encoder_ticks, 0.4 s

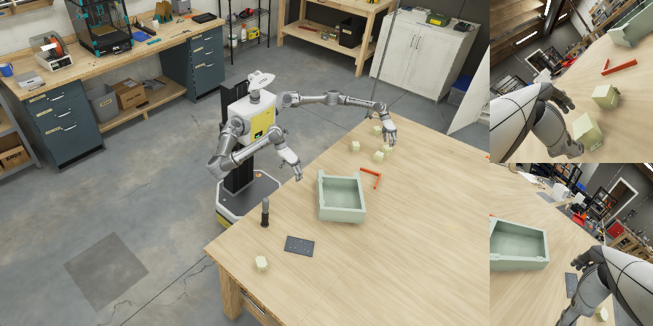R joints 73 74 -30 105 -103 98 -137, 576 -276 309, 0 0 -100, 100 0 0, 104, tips 9 -10 133, 25 112 135, 7 113 135, -11 113 131. L joints 39 72 -21 67 106 -55 -46, 722 593 75, 30 -11 -95, -80 52 -31, 65, tips 12 -11 134, 26 -91 136, 7 -92 135, -11 -43 71. Torso joints 555. Base. Camera 1325 -1341 1554, -53 51 -68, 71 71 -1
2883,2885,1705,3241,882,3166,489,104,9,-10,133,25,112,135,7,113,135,-11,113,131,2492,2862,1806,2814,3256,1426,1530,65,12,-11,134,26,-91,136,7,-92,135,-11,-43,71,555,0,0,2048

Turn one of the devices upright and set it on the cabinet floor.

2880,2885,1705,3243,881,3164,491,104,9,-10,133,25,112,135,7,113,135,-11,113,131,2481,2825,1797,2792,3245,1452,1503,64,12,-11,134,26,-91,136,7,-92,136,-11,-44,71,557,0,0,2048
